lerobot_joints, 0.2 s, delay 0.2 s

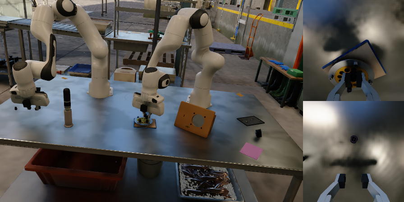R joints -75 33 37 129 -43 44 -4, 442 -651 800, -25 0 -97, 0 100 0, 30. L joints 54 24 -6 138 9 18 12, 397 5 802, 0 0 -100, 48 88 0, 10. Camera 1668 50 1460, -91 -2 -40, -6 99 9
{"right_j1.pos": -74.7, "right_j2.pos": 32.9, "right_j3.pos": 36.8, "right_j4.pos": 129.0, "right_j5.pos": -42.9, "right_j6.pos": 44.0, "right_j7.pos": -4.3, "right_grip.pos": 38, "left_j1.pos": 53.9, "left_j2.pos": 24.3, "left_j3.pos": -6.1, "left_j4.pos": 138.0, "left_j5.pos": 8.7, "left_j6.pos": 17.6, "left_j7.pos": 11.5, "left_grip.pos": 12}

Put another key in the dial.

{"right_j1.pos": -74.7, "right_j2.pos": 32.9, "right_j3.pos": 36.8, "right_j4.pos": 129.0, "right_j5.pos": -42.9, "right_j6.pos": 44.0, "right_j7.pos": -4.3, "right_grip.pos": 38, "left_j1.pos": 52.9, "left_j2.pos": 25.0, "left_j3.pos": -5.2, "left_j4.pos": 137.7, "left_j5.pos": 8.1, "left_j6.pos": 17.2, "left_j7.pos": 8.7, "left_grip.pos": 0}
